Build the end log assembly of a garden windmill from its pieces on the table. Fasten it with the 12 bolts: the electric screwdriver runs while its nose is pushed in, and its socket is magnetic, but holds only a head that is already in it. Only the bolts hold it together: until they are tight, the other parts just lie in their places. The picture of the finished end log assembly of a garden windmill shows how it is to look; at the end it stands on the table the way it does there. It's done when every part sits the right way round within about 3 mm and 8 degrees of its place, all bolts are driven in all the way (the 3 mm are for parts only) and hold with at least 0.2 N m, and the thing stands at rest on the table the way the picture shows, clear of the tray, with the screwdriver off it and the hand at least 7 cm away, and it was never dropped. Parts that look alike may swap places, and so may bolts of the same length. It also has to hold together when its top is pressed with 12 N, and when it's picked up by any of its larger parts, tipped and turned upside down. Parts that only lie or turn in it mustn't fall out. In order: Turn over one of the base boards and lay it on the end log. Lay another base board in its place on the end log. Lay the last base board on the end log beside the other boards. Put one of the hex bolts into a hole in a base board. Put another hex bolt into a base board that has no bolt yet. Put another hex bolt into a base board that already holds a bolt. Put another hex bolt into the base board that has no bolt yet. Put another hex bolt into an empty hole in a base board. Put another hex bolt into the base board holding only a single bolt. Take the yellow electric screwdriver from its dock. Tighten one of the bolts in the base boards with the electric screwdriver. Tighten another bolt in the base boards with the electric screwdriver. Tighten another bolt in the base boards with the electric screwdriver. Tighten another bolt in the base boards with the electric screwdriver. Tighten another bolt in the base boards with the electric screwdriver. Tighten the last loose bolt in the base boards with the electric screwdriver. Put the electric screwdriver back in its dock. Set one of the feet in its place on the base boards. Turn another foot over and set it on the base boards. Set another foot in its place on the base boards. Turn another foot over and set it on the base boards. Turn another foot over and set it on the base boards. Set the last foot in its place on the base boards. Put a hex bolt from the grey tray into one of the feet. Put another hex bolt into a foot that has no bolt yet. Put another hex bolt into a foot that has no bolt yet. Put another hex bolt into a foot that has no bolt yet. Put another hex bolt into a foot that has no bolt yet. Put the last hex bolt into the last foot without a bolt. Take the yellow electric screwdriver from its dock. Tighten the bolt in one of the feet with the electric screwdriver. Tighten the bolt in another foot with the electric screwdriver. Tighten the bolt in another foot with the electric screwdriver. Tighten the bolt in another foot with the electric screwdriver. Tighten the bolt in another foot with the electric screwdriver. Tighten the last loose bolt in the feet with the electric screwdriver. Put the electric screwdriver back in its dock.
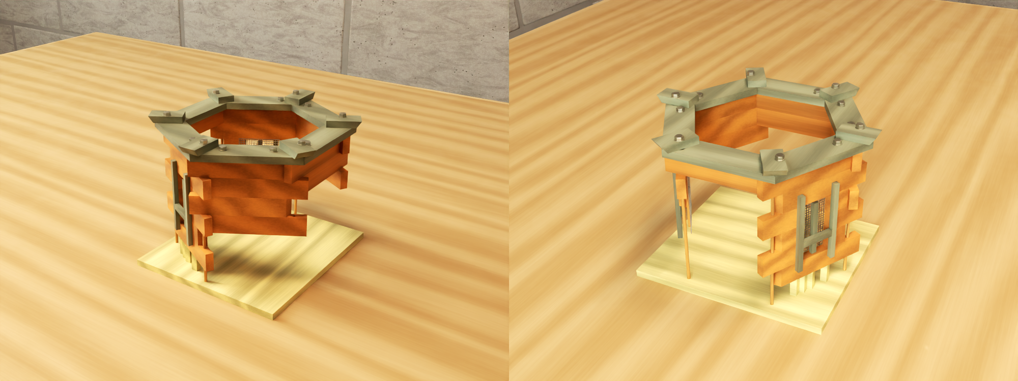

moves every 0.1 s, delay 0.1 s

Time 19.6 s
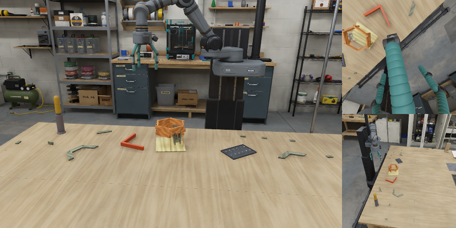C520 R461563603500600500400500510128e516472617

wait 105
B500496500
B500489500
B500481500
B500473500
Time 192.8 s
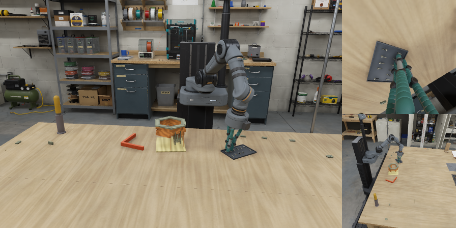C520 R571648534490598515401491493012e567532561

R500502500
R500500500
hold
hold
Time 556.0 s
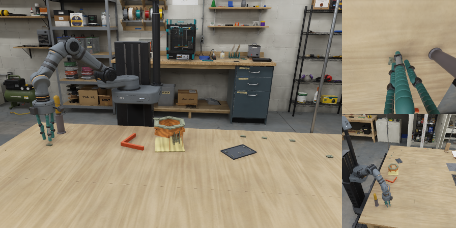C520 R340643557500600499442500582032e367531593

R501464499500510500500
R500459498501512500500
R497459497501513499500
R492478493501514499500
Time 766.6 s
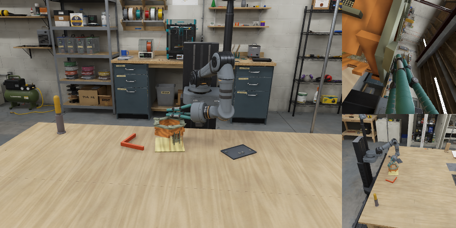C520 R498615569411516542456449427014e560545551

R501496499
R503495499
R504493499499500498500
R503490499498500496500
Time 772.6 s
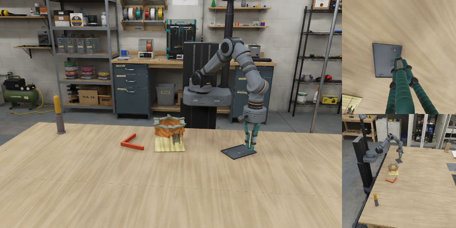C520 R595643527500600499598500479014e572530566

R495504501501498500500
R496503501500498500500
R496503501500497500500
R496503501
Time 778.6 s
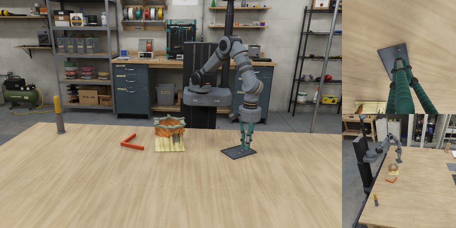C520 R591644532500600500584500446014e570528568

R494504496
R494505496500501500500
R496505498
R498504499
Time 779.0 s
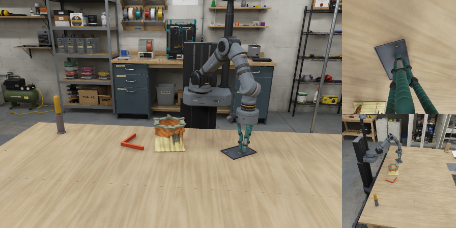C520 R588646530500600500583500444014e569529566

hold
R500501500
hold
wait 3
R500501500499501500500
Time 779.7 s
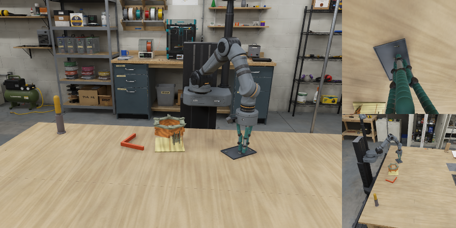C520 R588647530500600500583500445014e568530565

R500502500
R500503500
R500503500
R500502500
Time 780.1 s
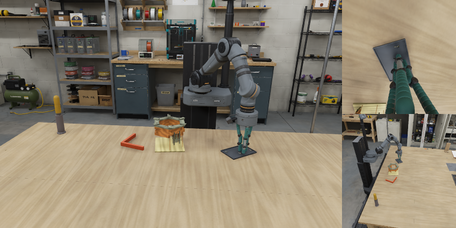C520 R588648530500600499583499444014e569530565

R500502500
R500502500
R500502500
R500502500
R500500500
hold
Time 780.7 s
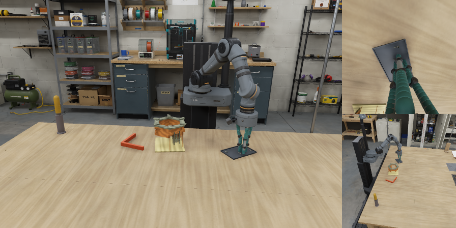C520 R588649530500600499583499444014e569530565

hold
hold
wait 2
R500500500500500500495
hold
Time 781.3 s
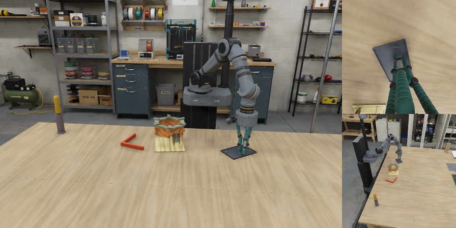C520 R588649530500600499583499444014e569530565

hold
R500500500500500500497
hold
hold
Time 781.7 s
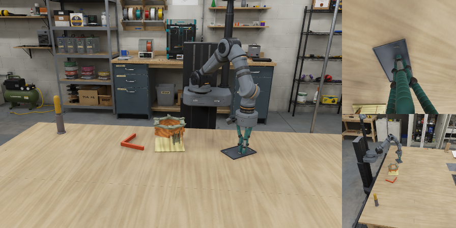C520 R588649530500600499583499444009e569530565

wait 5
R500500500500500500495
R500499499
R500498499
R500496500
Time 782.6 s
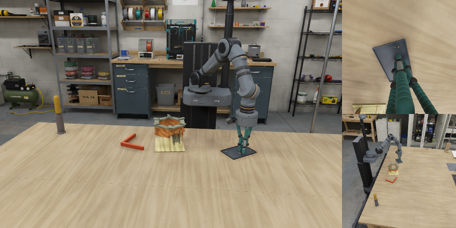C520 R588648530500600499583499444009e569530565

R499494500500500501500
R489488499501505504500
R476481499502513509500
R466477499502519513500
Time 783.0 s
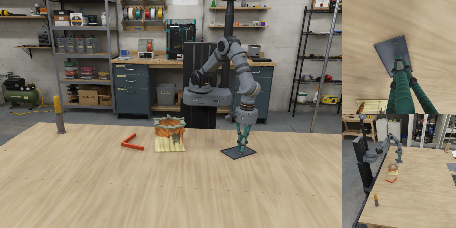C520 R584644530496600500579503439009e568529566

R461476499501522517500
R459475499500524519500
R458474500499524520500
R458473500498523520500
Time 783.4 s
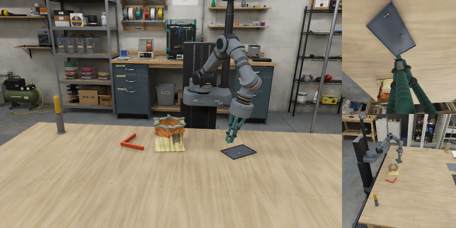C520 R567633530475596507552519417009e567526567

R459472500496523520500
R460472500494523520500
R460473501493522521500
R461473501492520522500
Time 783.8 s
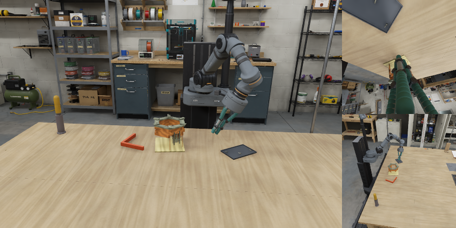C520 R550621530452587513515523404009e566526567

R462473501491519522500
R462474500489519522500
R461476500488518522500
R460480500487516522500
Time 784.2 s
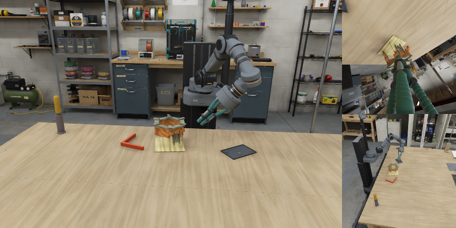C520 R533610530432571519481508402009e566527565

R459484501487515523500
R459489502486514523500
R459493501485512522500
R464495501486510519500
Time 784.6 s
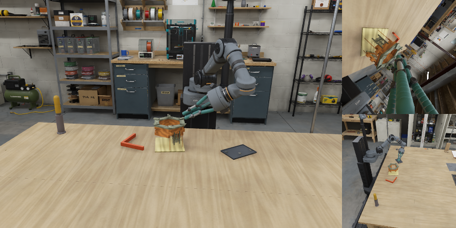C520 R515603531417550523462479410009e564531560

R471497502489507516500
R478498502491504512500
R484499501494503508500
R491499500497502504500
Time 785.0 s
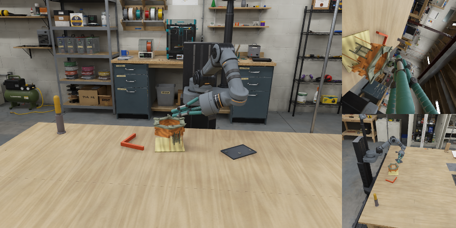C520 R503602532410535525460456419009e560536556

hold
hold
hold
hold
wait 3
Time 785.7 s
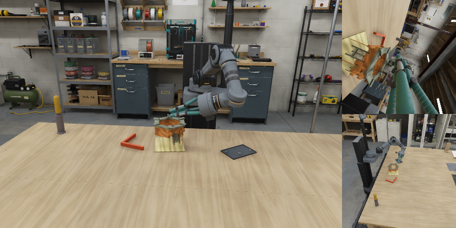C520 R502602532409534526460454420009e559537555

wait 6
R500503500500500502500
R499508500500500505500
R499511500501499508500
R499512500502499508500
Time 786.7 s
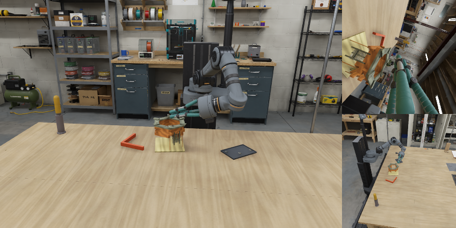C520 R501604532408529526463452420009e560539553

R500512500502500508500
R500512500502500507500
R500512500502500504500
R500510500
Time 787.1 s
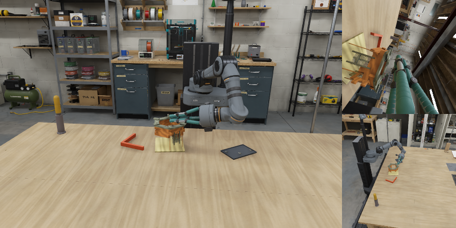C520 R501610532405517527468452418009e563549548

R500508500500500500500
R500505500
R500503500
hold
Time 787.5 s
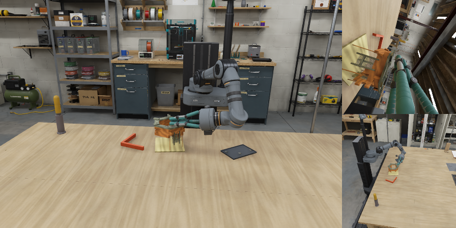C520 R501613532405517527469452418009e563553547

R500500500
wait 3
R500501500
R500502500
R500502500
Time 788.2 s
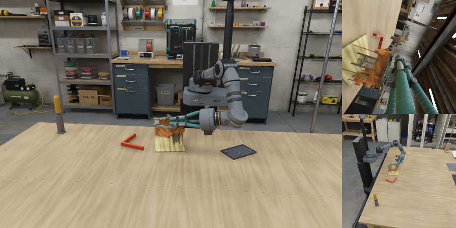C520 R501613532405517527468452418009e563553547

R500502500
hold
R500501500
R499501500
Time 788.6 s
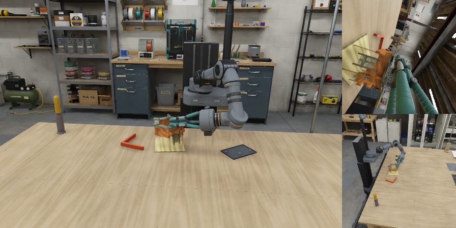C520 R501614532405517527468452418009e563554546

R499501500
R500501500
R500501500
R500502500
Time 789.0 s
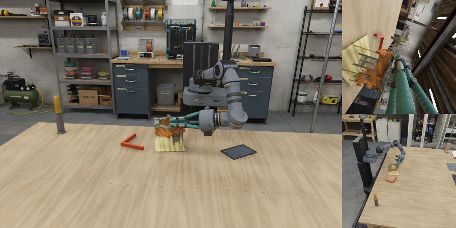C520 R501614532405517527468452418009e563554546

hold
hold
R500501500
hold
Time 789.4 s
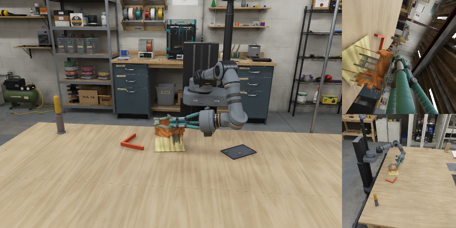C520 R501614532405517527468452418009e563554546

hold
hold
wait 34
R500501500500500500514
R500501500500500500505
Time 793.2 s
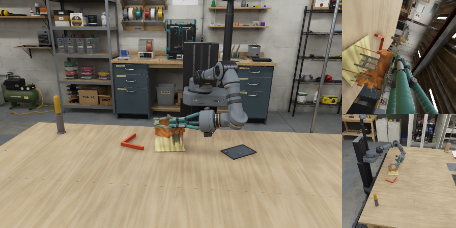C520 R501615532405517527468452418009e563555546

R500500500
hold
R500500500
R500499500
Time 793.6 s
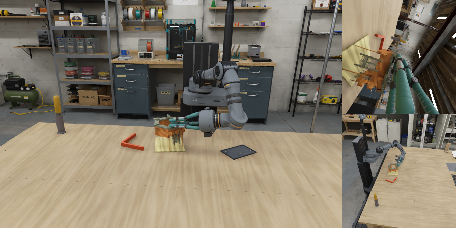C520 R501615532405517527468452418014e563555546

R501497500
R502496499
R503495499
R503492499500500498500
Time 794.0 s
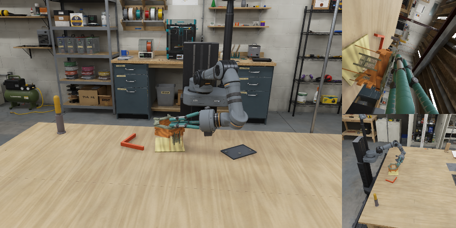C520 R502614532405517527468452418014e564554546

R503488500499500495500
R503485500497500491500
R502483500496501487500
R501482500496501484500
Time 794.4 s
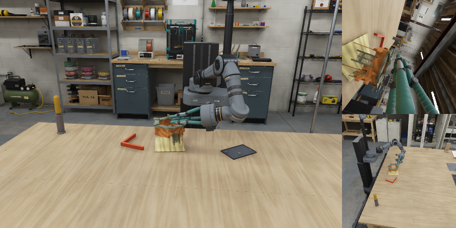C520 R503609532407525526465452419014e563546550

R505485499499499483500
R516492498506494484500
R527499497512490484500
R534505496516486482500
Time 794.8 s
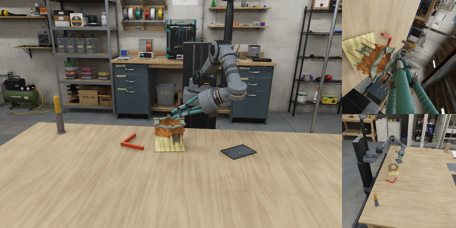C520 R506603531415547523457462418014e559532559

R536508496517483480500
R536509496517481480500
R536511496516480481500
R535515497515478481500
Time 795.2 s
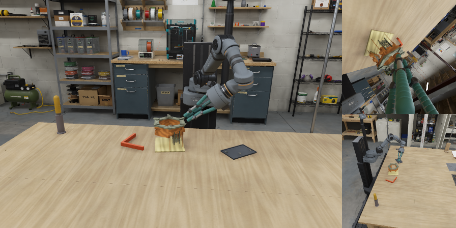C520 R522606529426565517473495404014e562526564

R535519497514477481500
R535522497513476482500
R535523497511476483500
R536522497510475483500
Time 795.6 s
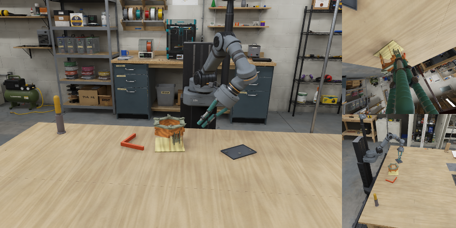C520 R537614528441580509510519402014e564524568

R537520498509473483500
R536521499507473483500
R536522499506472484500
R537521499504472484500
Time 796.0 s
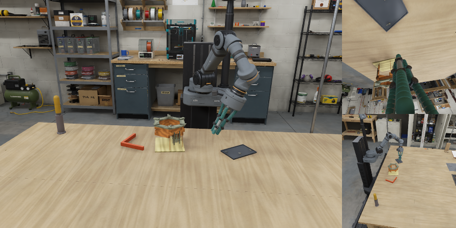C520 R553623527460592501552523418014e564522571

R538520499503471485500
R538519500501471486500
R538519502500471486500
R536519503498471487500
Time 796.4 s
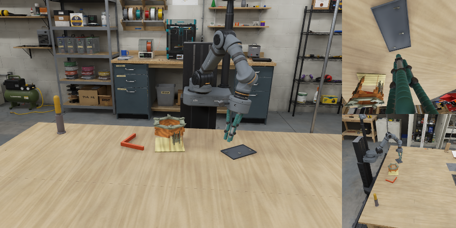C520 R570632526482598492585512449014e564521572

R532517503497473488500
R528514503497477490500
R522512502497482492500
R513512502498488495500
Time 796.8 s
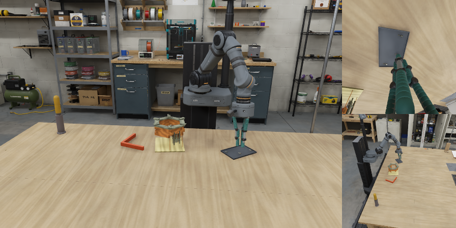C520 R585639527502599485599496487014e564522572

R506510501499494497500
hold
hold
R500500501500500500500
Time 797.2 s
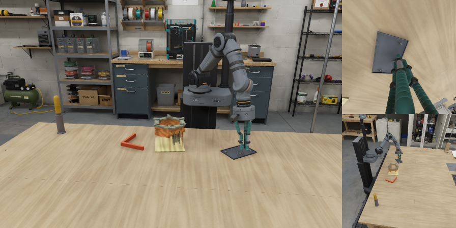C520 R588643527508598484600491498014e564524571

hold
hold
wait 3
R498501498
R495503496
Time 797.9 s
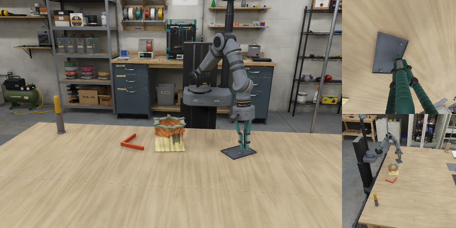C520 R588643527509598484600491499014e564524571

R493504495
R492504495500499499500
R493504495
R494504496
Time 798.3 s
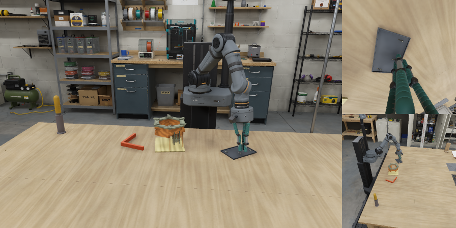C520 R586644526509598484600491499014e562525570

R497505498
R499505499
hold
hold
